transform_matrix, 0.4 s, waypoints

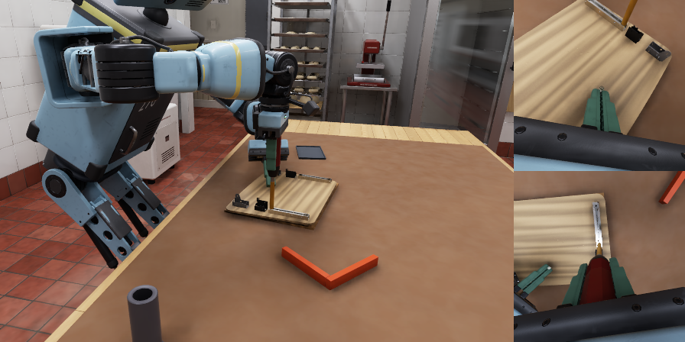R 521 -255 142, 0 0 -100, -2 -100 0, 30. L 491 -103 31, 23 -63 -74, -94 -33 0, 2. Base. Camera 662 -1072 426, -20 92 -35, 98 22 2
right matrix: 1.000 -0.016 0.003 0.521 -0.016 -1.000 -0.001 -0.255 0.003 0.001 -1.000 0.142; gripper: 0.030
left matrix: 0.247 -0.942 0.225 0.491 -0.700 -0.334 -0.631 -0.103 0.670 -0.002 -0.742 0.031; gripper: 0.002
base: 0.000 0.000 0.000

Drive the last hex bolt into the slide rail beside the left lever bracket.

right matrix: 0.999 0.038 -0.002 0.518 0.038 -0.998 0.041 -0.231 -0.001 -0.041 -0.999 0.187; gripper: 0.000
left matrix: 0.249 -0.942 0.225 0.490 -0.701 -0.335 -0.629 -0.099 0.668 -0.001 -0.744 0.035; gripper: 0.000
